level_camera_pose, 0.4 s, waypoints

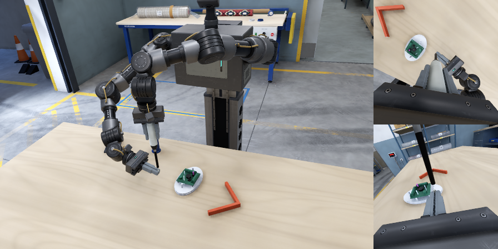R -188 785 916, 87 24 -42, -43 0 -90, 2. L -179 599 909, 0 100 0, -100 0 1, 30. Base. Camera 865, -4 52 85, 100 7 0
R453696479587524458457500410002 L455650477500600500400500501030 B500500500

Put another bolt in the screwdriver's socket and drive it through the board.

R453696479587524458457500410000 L456651478500600500400500501020
